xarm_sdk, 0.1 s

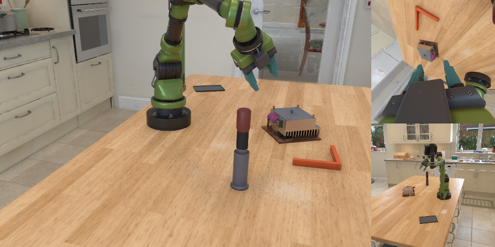R 367 -242 261, 24 59 -77, -71 -44 -55, 52. Camera 464 -1164 485, -30 88 -36, 95 32 0
arm.set_servo_cartesian([367.2, -241.9, 261.4, -144.5, 18.1, -46.0])
arm.set_gripper_position(473)

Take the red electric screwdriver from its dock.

arm.set_servo_cartesian([357.3, -282.6, 262.8, -155.9, 11.2, -45.4])
